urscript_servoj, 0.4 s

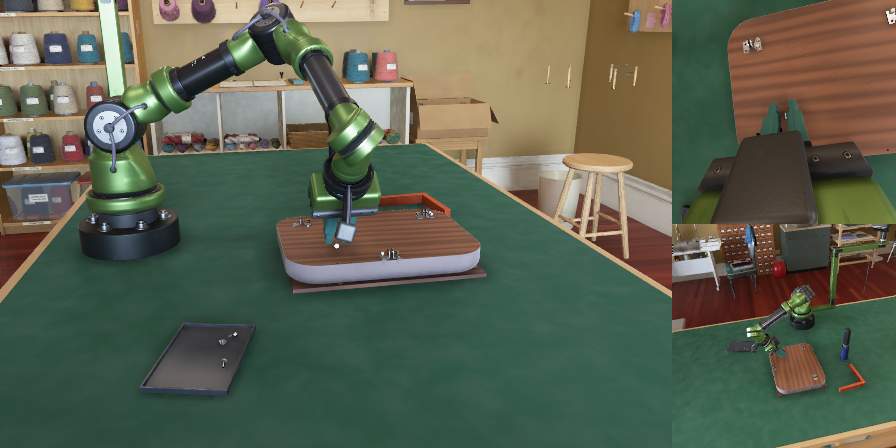R joints 5 60 -60 90 17 128 142, 342 -193 65, -2 62 -79, 100 3 0, 14. Camera 200 -1078 375, 15 94 -32, 99 -16 -1
servoj([0.0909, 1.0550, -1.0545, 1.5761, 0.2907, 2.2272, 2.4853])
rq_move(217)

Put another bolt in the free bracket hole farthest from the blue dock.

servoj([0.4755, 1.1020, -0.6270, 1.3127, -0.0808, 2.5825, 2.3483])
